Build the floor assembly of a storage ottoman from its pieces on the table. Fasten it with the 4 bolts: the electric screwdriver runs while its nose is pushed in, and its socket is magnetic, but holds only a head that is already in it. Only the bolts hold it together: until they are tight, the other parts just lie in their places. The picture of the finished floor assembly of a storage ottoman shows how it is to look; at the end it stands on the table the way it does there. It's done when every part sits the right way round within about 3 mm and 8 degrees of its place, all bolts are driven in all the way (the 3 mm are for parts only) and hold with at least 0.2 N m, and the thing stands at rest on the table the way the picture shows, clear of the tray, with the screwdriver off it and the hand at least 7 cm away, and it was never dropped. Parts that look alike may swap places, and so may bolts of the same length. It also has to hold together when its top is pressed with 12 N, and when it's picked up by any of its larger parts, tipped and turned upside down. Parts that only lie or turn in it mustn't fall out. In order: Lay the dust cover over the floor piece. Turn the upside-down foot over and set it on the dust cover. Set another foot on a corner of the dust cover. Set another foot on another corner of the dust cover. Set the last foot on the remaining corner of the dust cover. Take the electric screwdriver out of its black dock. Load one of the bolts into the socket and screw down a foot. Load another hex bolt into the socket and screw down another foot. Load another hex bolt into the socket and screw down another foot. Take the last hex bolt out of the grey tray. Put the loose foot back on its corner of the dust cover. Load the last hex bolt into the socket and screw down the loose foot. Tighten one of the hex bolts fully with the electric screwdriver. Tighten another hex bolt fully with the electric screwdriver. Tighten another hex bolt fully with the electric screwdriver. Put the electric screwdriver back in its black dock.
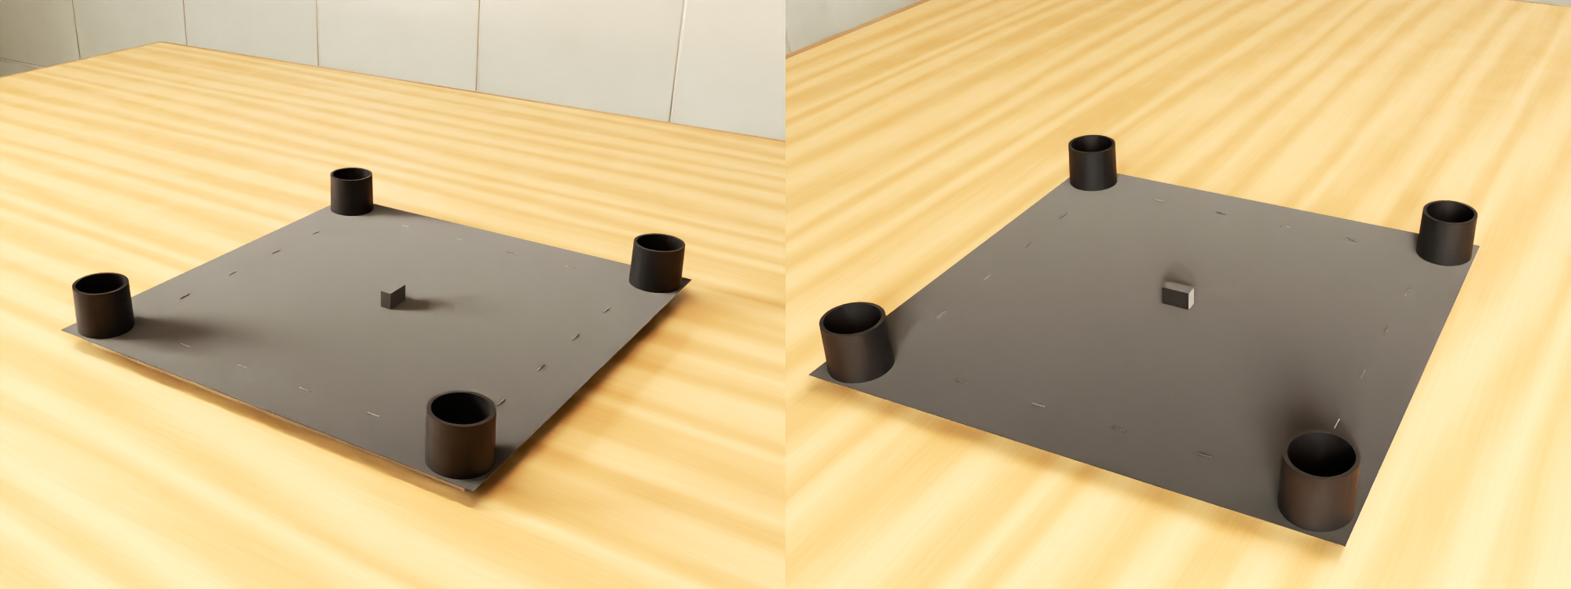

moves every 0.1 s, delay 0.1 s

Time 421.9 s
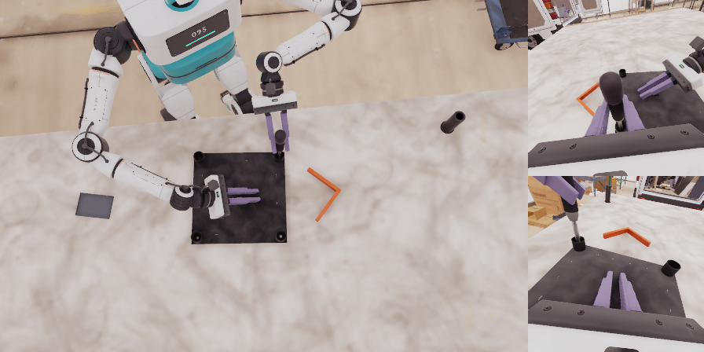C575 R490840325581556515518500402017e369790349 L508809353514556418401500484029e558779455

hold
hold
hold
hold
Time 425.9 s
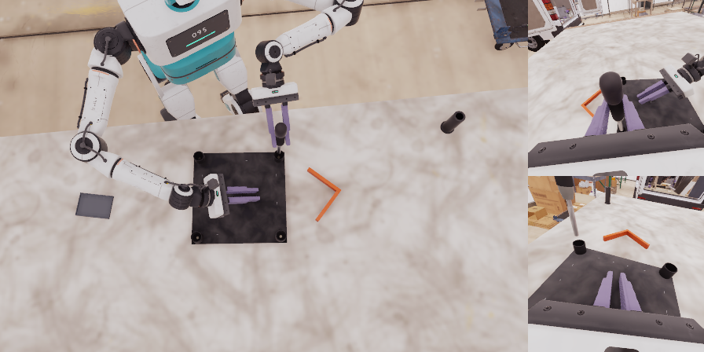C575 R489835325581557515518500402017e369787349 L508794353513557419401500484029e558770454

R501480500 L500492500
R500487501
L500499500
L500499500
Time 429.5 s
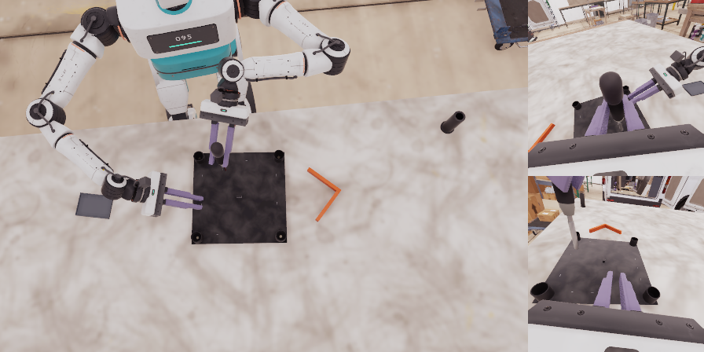C575 R447826317586551493492500400017e335786374 L461789338483556419402500521029e544767411

R528508519499492489500 L462500524500506500500
R519519513500494492500 L460501525500506500500
R510524507500497496500 L464505523500506500500
R505519503500499498500 L472512518500505500500
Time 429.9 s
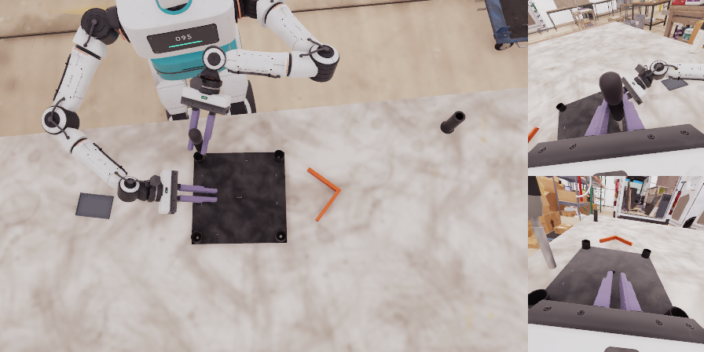C575 R457834324592538502502500400017e341800374 L443791349475556421405501530029e534765402

R502511501 L483515512500503500500
R500507500 L492513506500502500500
R499505500 L497508502
R500506501 L500504501
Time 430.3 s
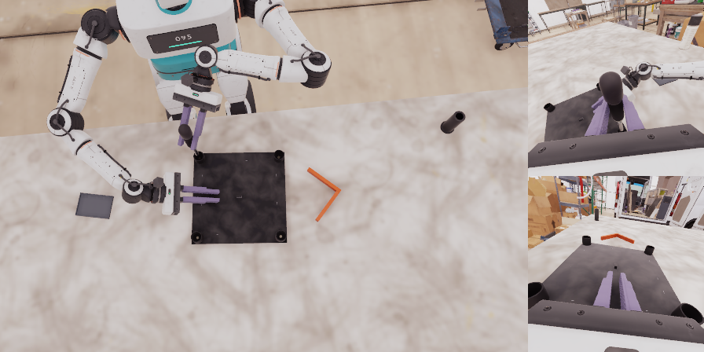C575 R458837324593537502502500400017e342802375 L438796352473556422406501533029e531767400

R500507501
R500506500
R500505500 L500499500
R499505500
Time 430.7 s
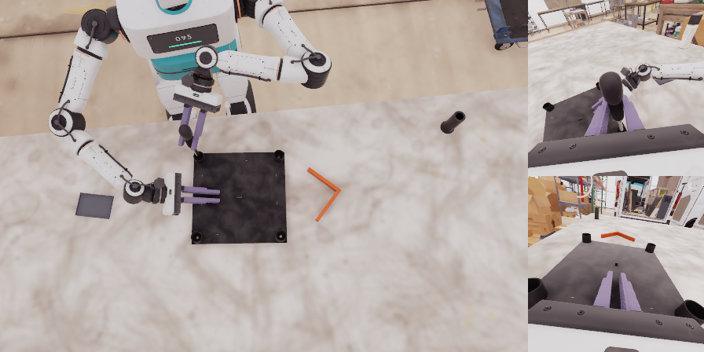C575 R458840324593537502502500400017e342803375 L438797352473556422406501534029e531767400

R499505500
hold
hold
hold
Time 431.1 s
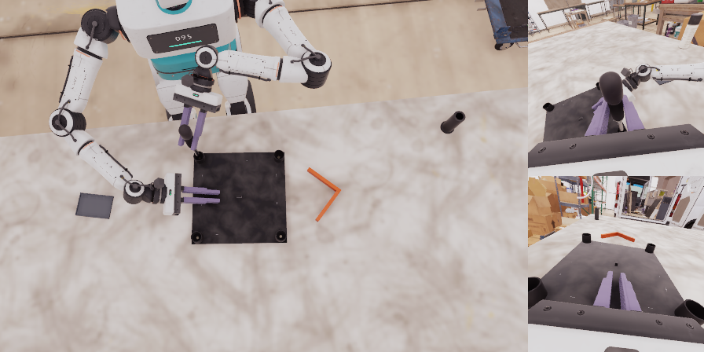C575 R458840324593536502502500400017e343804375 L438796352473556422406501533029e531767400

hold
hold
hold
hold
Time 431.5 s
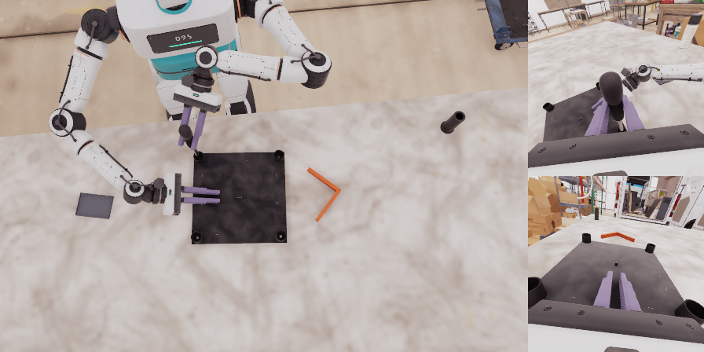C575 R458840324593536502502500400017e343804375 L438796352473556422406501533029e531767400

hold
hold
hold
hold
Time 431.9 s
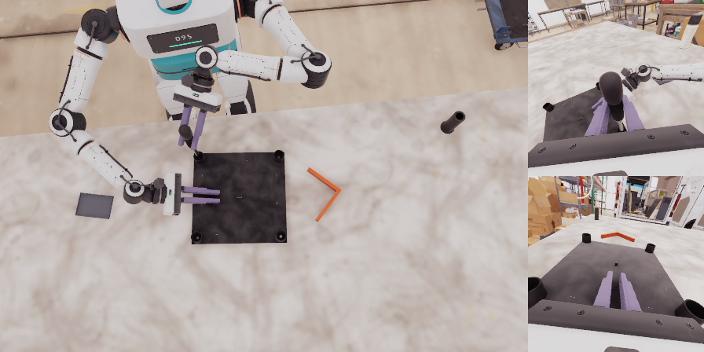C575 R458840324593536502502500400017e343804375 L438796352473556422406501533029e531767400

hold
hold
hold
hold
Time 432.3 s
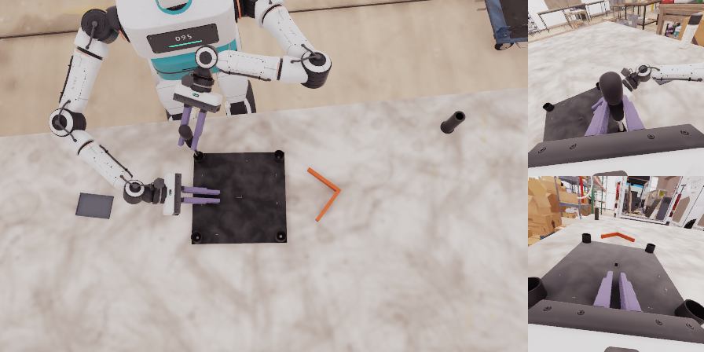C575 R458840324593536502502500400017e343804375 L438796352473556422406501533029e531767400

hold
hold
hold
hold
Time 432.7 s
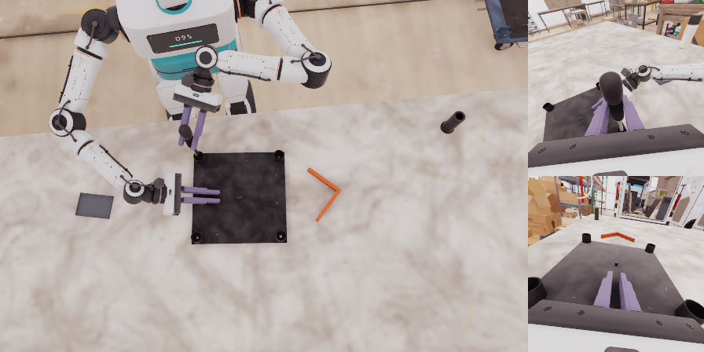C575 R458840324593536502502500400017e343804375 L438796352473556422406501533029e531767400

hold
hold
hold
hold
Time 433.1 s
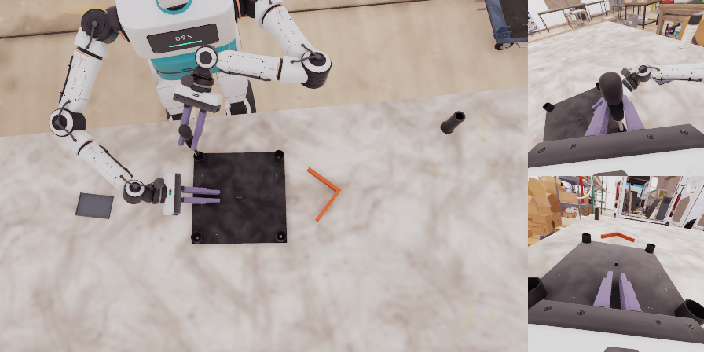C575 R458840324593536502502500400017e343804375 L438796352473556422406501533029e531767400

hold
hold
hold
hold
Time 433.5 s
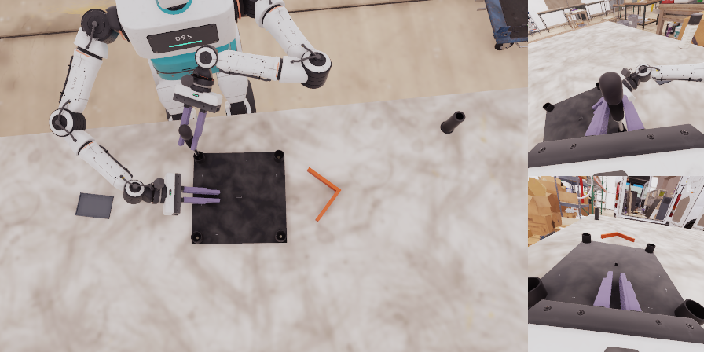C575 R458840324593536502502500400017e343804375 L438796352473556422406501533029e531767400

hold
hold
hold
hold
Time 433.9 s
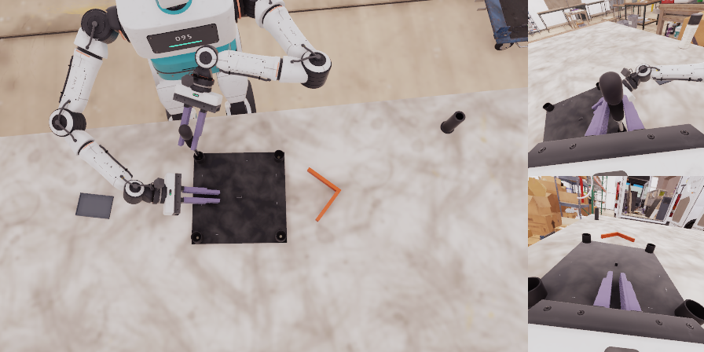C575 R458840324593536502502500400017e343804375 L438796352473556422406501533029e531767400

hold
hold
hold
hold
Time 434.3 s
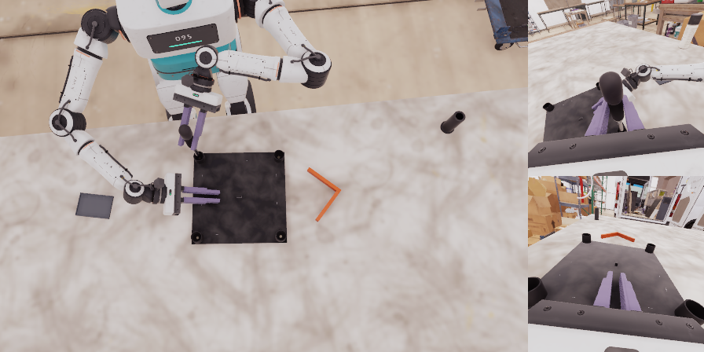C575 R458840324593536502502500400017e343804375 L438796352473556422406501533029e531767400

hold
hold
hold
hold
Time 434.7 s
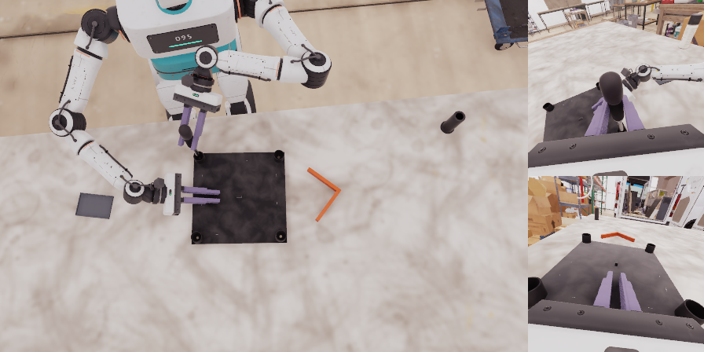C575 R458840324593536502502500400017e343804375 L438796352473556422406501533029e531767400

hold
hold
hold
hold
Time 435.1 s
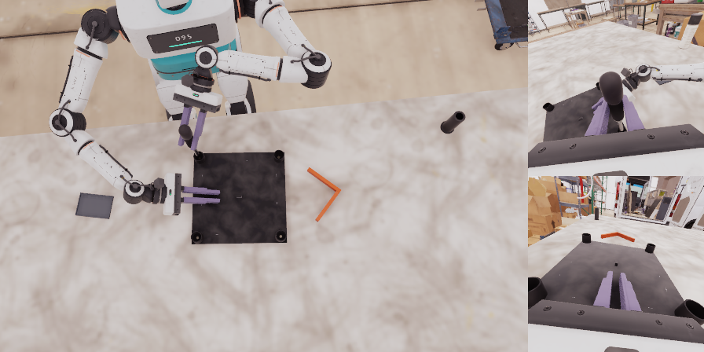C575 R458840324593536502502500400017e343804375 L438796352473556422406501533029e531767400

hold
hold
hold
hold
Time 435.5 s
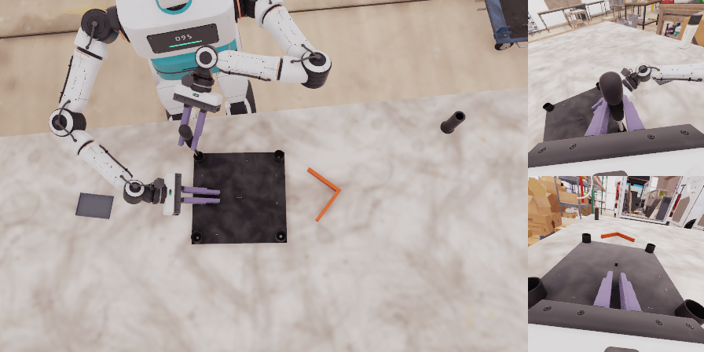C575 R458840324593536502502500400017e343804375 L438796352473556422406501533029e531767400

L500501500
L500506500
L501512501
L501517501
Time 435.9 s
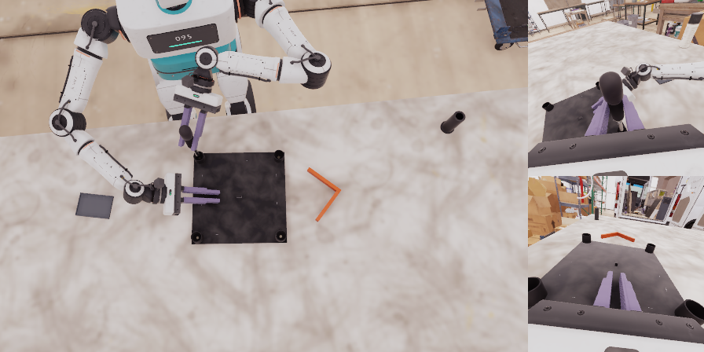C575 R458840324593536502502500400017e343804375 L438798353473556422406501534029e531768400

L501519500
L501517500
L501511500
hold
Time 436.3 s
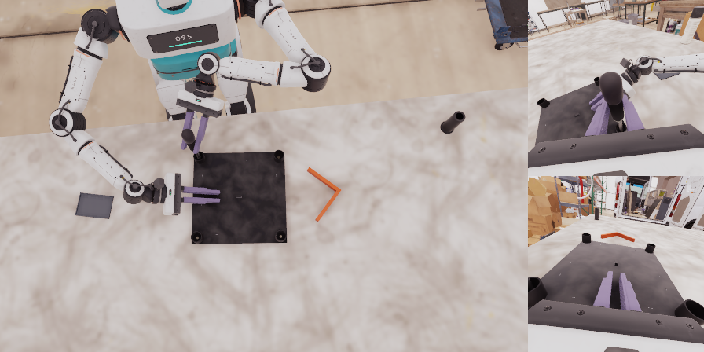C575 R458840324593536502502500400017e343804375 L438806353472556422406501534029e532773400

L500501500
hold
hold
hold
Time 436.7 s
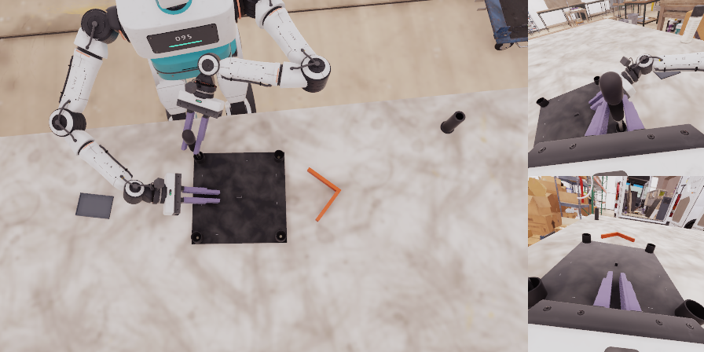C575 R458840324593536502502500400017e343804375 L438807353473556422406501534029e532773400

hold
hold
L500500500
L500501500
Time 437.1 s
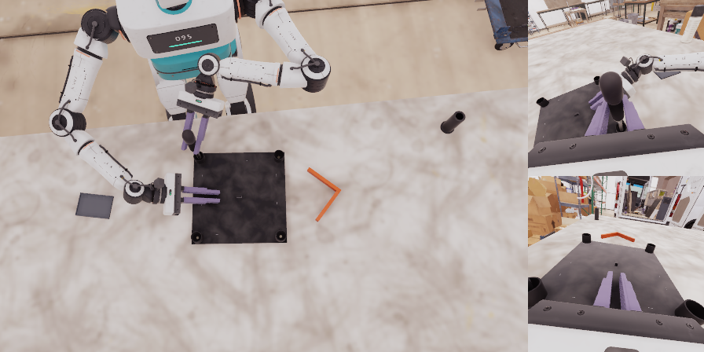C575 R458840324593536502502500400017e343804375 L438807353473556422406501534029e532773400

hold
L500501500
L500502500
L500503500
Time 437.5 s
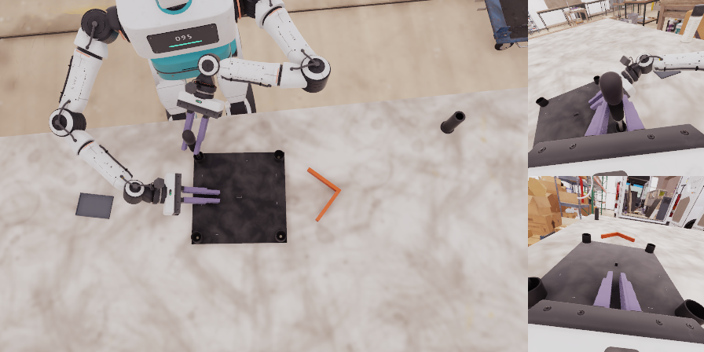C575 R458840324593536502502500400017e343804375 L438807353473556422406501534029e532774400

L500504500
L500506500
L500508500
L500508500
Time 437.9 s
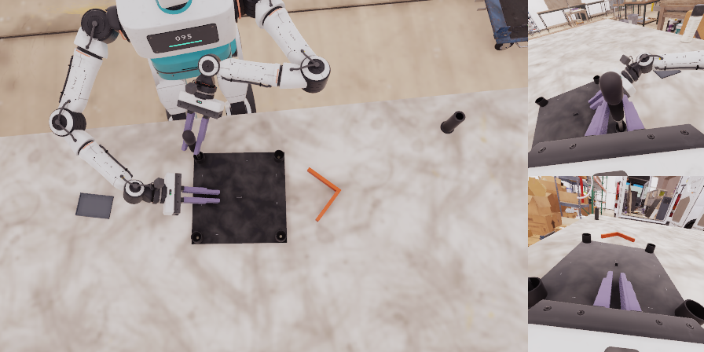C575 R458840324593536502502500400017e343804375 L438808353472556422406501534029e532774400

L500507499
hold
hold
hold
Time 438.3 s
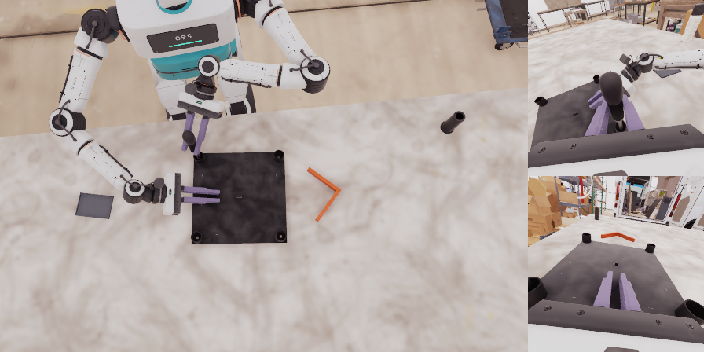C575 R458840324593536502502500400017e343804375 L438809353473556422406501533029e531775400

hold
L500505500
hold
hold
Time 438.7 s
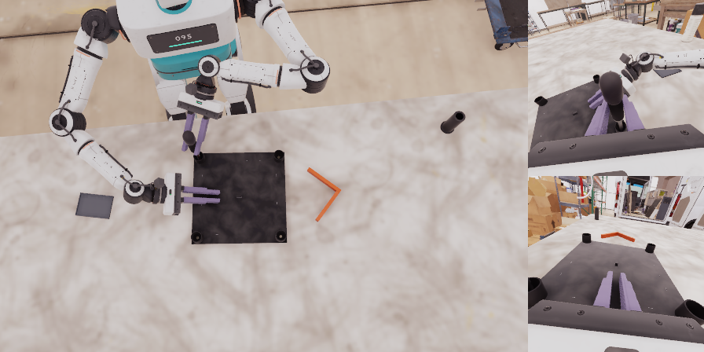C575 R458840324593537502502500400017e343804375 L438809353473556422406501533029e531775400

hold
L500505500
hold
hold
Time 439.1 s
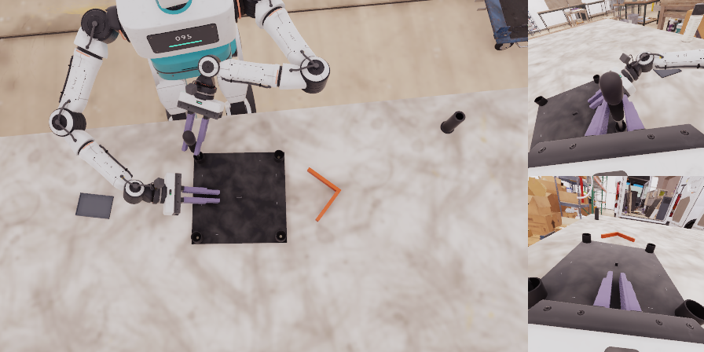C575 R458840324593537502502500400017e343804375 L438809353472556422406500533029e532775400

hold
hold
L500505499
hold
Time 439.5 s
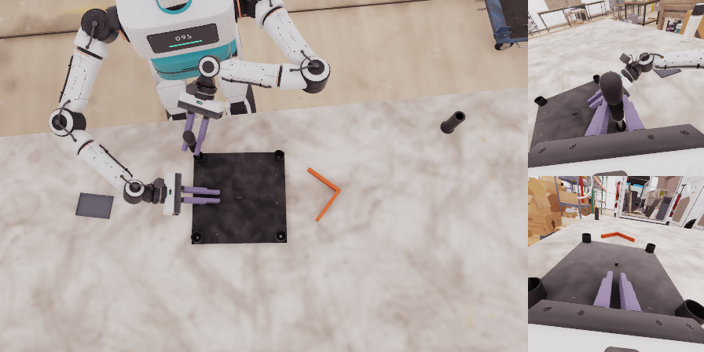C575 R458840324593537502502500400017e343804375 L438809353472556422406500533029e532775400

hold
hold
hold
hold
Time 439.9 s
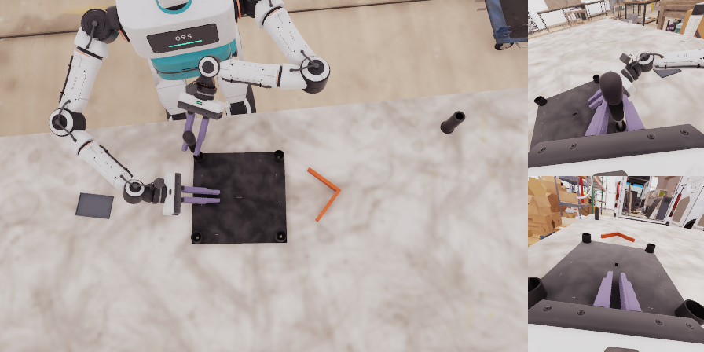C575 R458840324593537502502500400017e343804375 L438809353472556422406500533029e532775400

hold
hold
hold
hold
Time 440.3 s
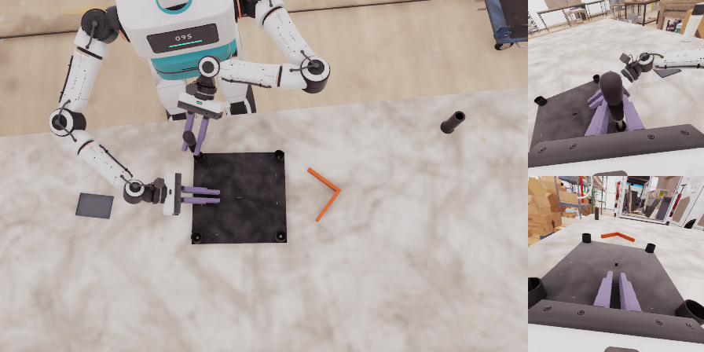C575 R458840324593537502502500400017e343804375 L438809353472556422406500533029e532775400

hold
hold
hold
hold
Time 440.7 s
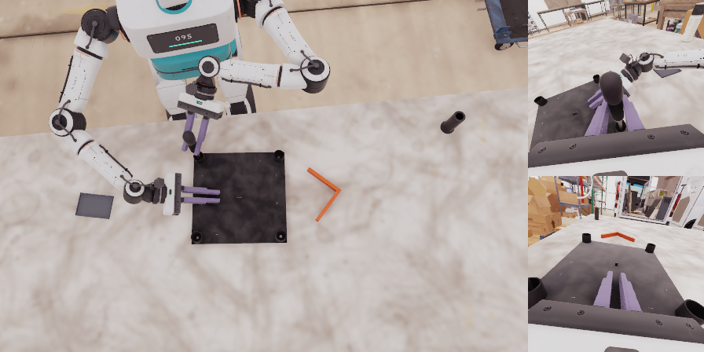C575 R458840324593537502502500400017e343804375 L438809353472556422406501533029e532775400

hold
hold
hold
hold
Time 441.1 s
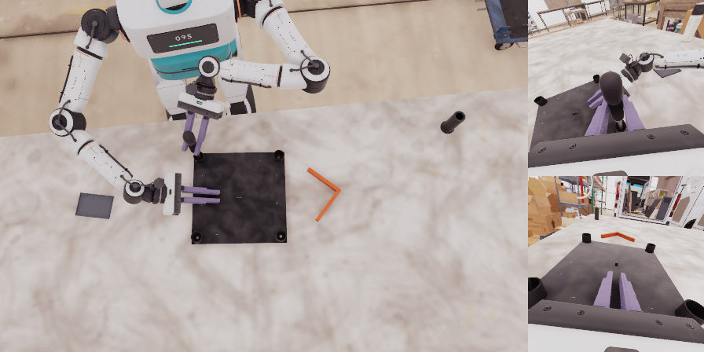C575 R458840324593537502502500400017e343804375 L438809353472556422406501533029e532775400

hold
hold
hold
hold
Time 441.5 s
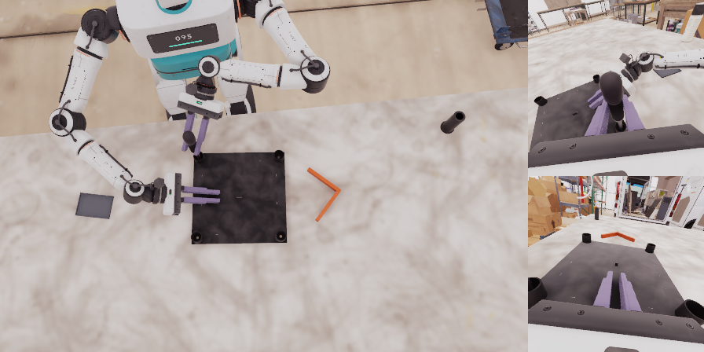C575 R458840324593537502502500400017e343804375 L438809353472556422406501533029e532775400

hold
hold
hold
hold
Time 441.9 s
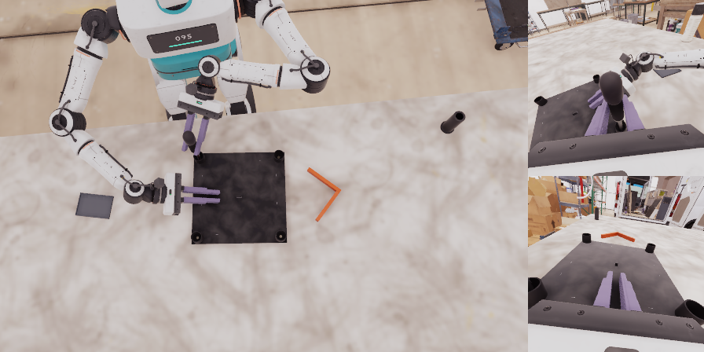C575 R458840324593537502502500400017e343804375 L438809353472556422406501533029e532775400

hold
hold
hold
hold
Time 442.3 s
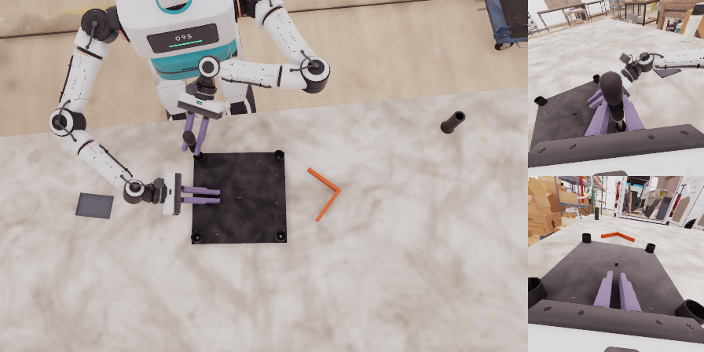C575 R458840324593537502502500400017e343804375 L438809353472556422406501533029e532775400

hold
hold
hold
hold
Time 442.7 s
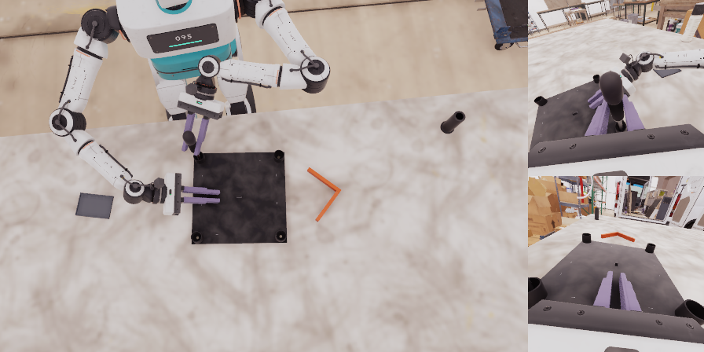C575 R458840324593537502502500400017e343804375 L438809353472556422406501533029e532775400

hold
hold
hold
hold
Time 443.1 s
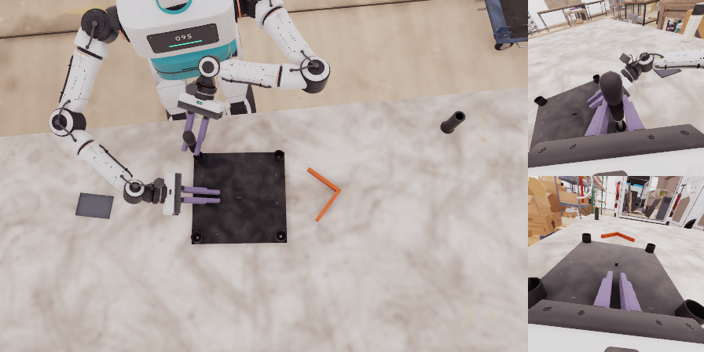C575 R458840324593537502502500400017e343804375 L438809353472556422406501533029e532775400

hold
hold
hold
hold
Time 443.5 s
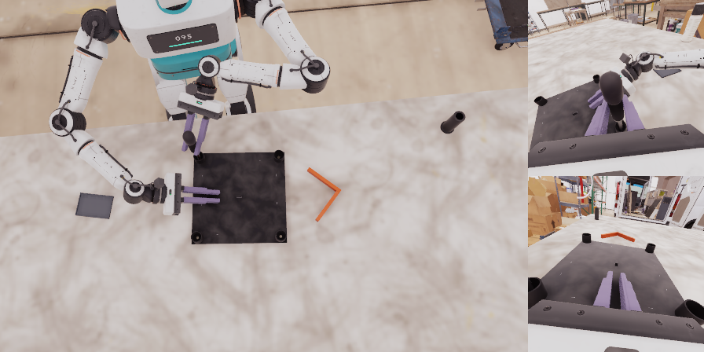C575 R458840324593537502502500400017e343804375 L438809353472556422406501533029e532775400

hold
hold
L500501500
L500497500
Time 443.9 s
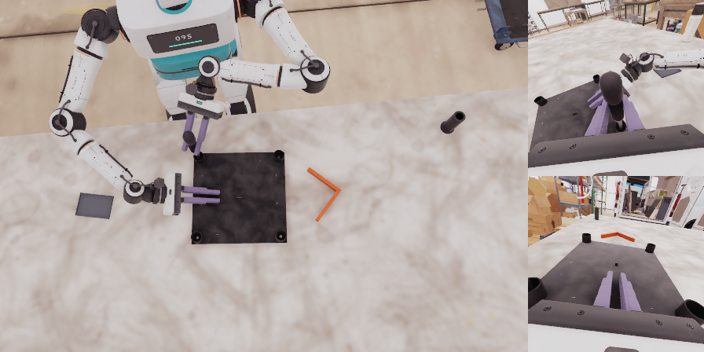C575 R458840324593537502502500400017e343804375 L438809353472556422406501533029e532775400

L500492500
L500486500
L500477500
L500473499
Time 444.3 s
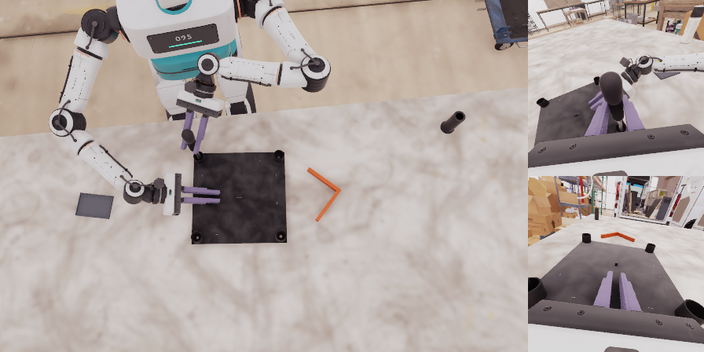C575 R458840324593536502502500400017e343804375 L438803353473556422406501534029e531771400

L500467492
L500462482
L500469469
L500480458
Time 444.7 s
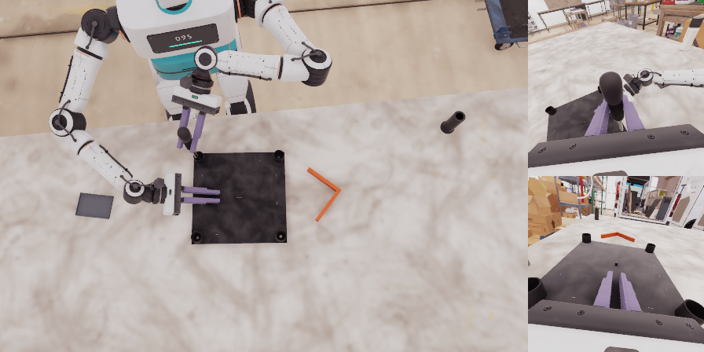C575 R458840324593536502502500400017e343804375 L438790347473556422406501533029e531765400

L501489452
L501493450
L501497449
L502499448
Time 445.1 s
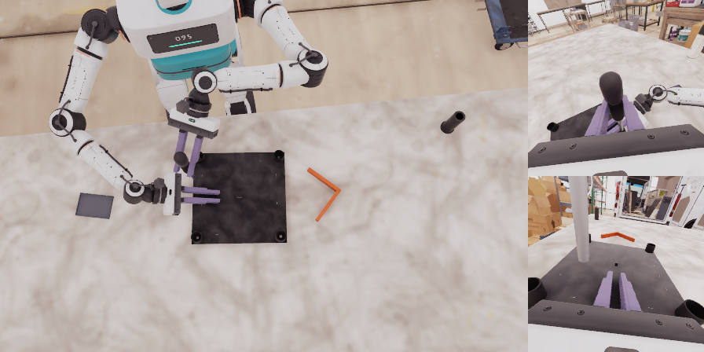C575 R458840324593537502502500400017e343804375 L438786326473557422406500534029e528764399

L502501448
L502503449
L501506449
L501508449
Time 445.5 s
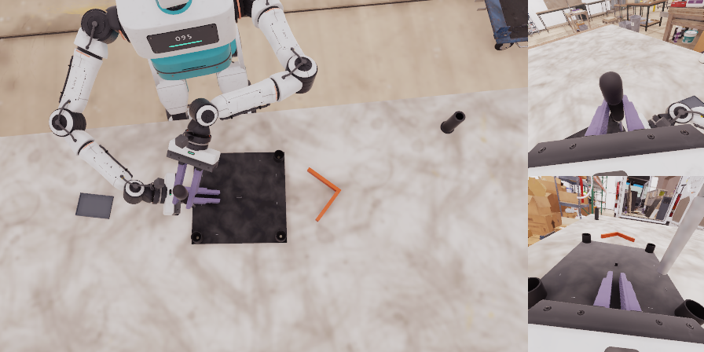C575 R458840324593536502502500400017e343804375 L438787304472557422406500534029e521765395

L501513455
L502518465
L501518479
L500514491
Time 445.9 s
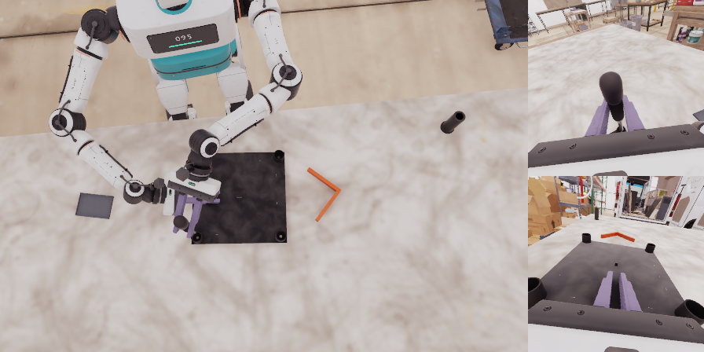C575 R458840324593536502502500400017e343804375 L439793286473557422406500534029e511768391

L500509498
hold
hold
hold
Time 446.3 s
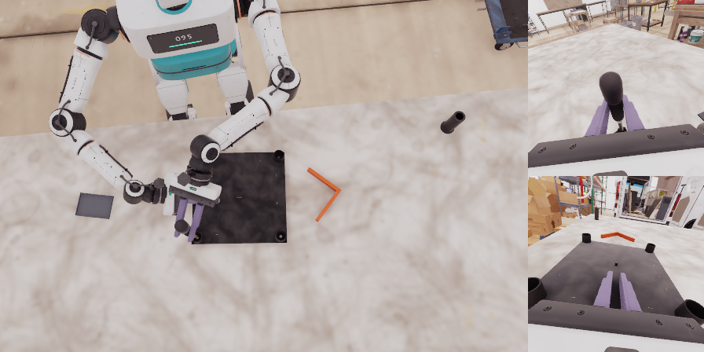C575 R458840324593536502502500400017e343804375 L439796285473556422406501534029e510770391

hold
hold
hold
hold
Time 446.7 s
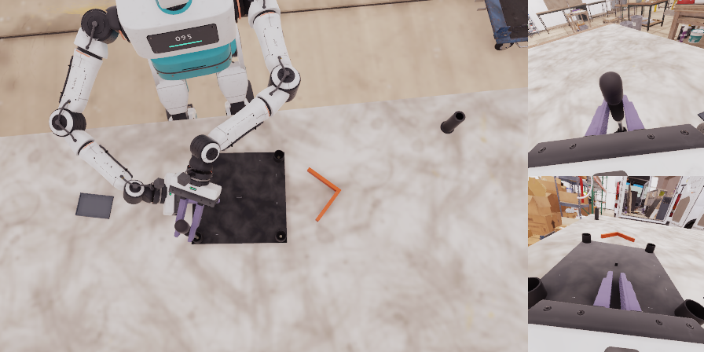C575 R458840324593536502502500400017e343804375 L439796285473556422406501534029e510770391

hold
hold
hold
hold
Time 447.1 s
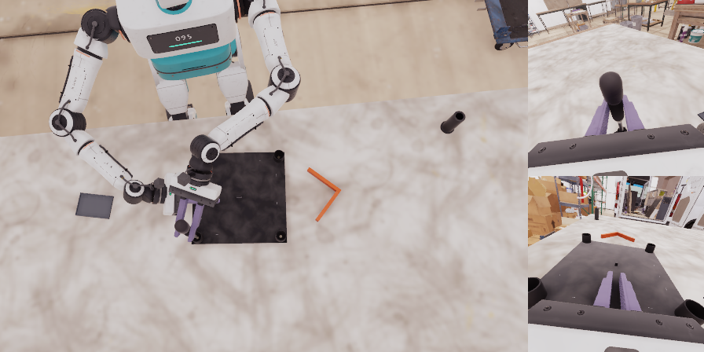C575 R458840324593536502502500400017e343804375 L439796285473556422406501534029e510770391

hold
L500501500
L500504500
L500509499
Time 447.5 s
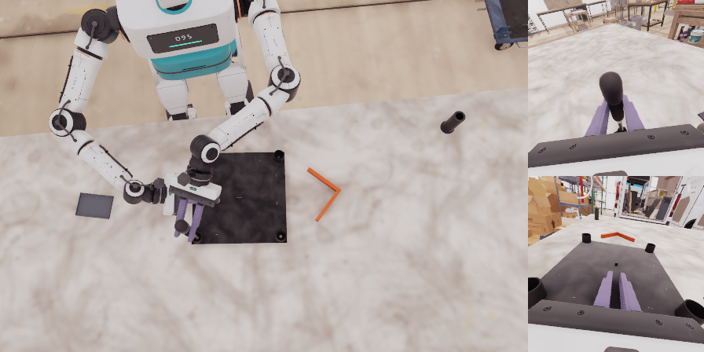C575 R458840324593536502502500400017e343804375 L439796285473556422406501534029e510771391

L500513499
L499516500
L500517500
L500515500
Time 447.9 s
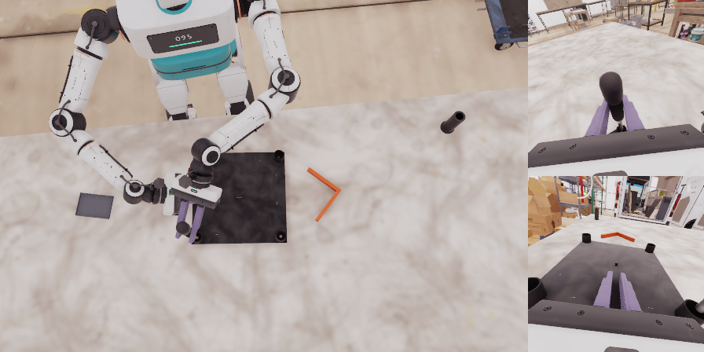C575 R458840324593536502502500400017e343804375 L439803285473556422406501533029e510774391

L500511500
L500507500
hold
hold
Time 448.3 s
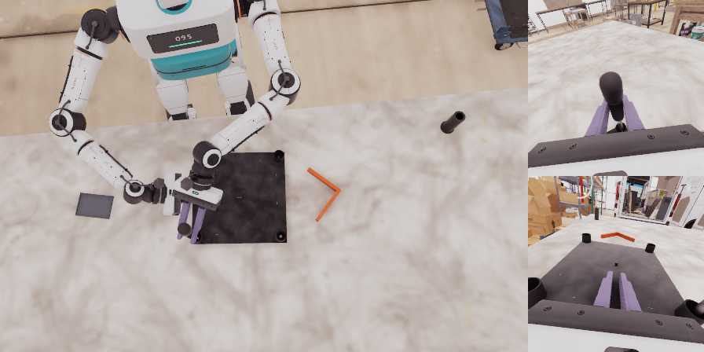C575 R458840324593536502502500400017e343804375 L439807285473556422406501534029e510776391

hold
hold
hold
hold
